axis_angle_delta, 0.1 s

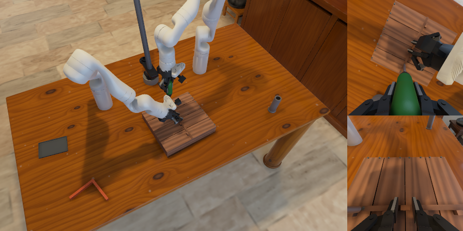R 391 -9 850, -3 64 -77, 100 5 0, 28. L 299 -19 1003, 1 1 -100, 50 -87 0, 36. Camera 1078 -391 1966, -51 27 -82, 45 89 1

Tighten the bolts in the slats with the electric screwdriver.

right position: 0.0 0.0 0.0
left position: 0.3 0.1 -0.4; rotation: 0.69 0.72 0.08 0.4; gripper: 0.0
